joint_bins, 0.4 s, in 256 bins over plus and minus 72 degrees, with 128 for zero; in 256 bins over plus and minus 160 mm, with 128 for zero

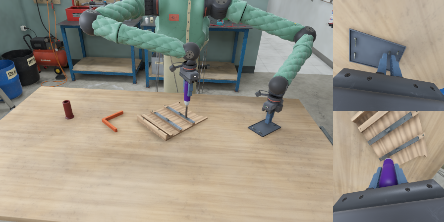R joints 90 22 -102 107 -94 79 -35, 675 75 181, 1 -2 -100, -86 -50 0, 33. L joints 46 71 -65 105 72 -76 77, 662 508 28, -1 0 -100, -69 72 0, 11. Torso joints 711. Base. Camera 1798 81 760, -85 -9 -53, -10 99 0

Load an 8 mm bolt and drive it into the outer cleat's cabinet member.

128 128 128 128 128 128 128 0 128 128 128 128 128 128 128 25 128 128 128 128
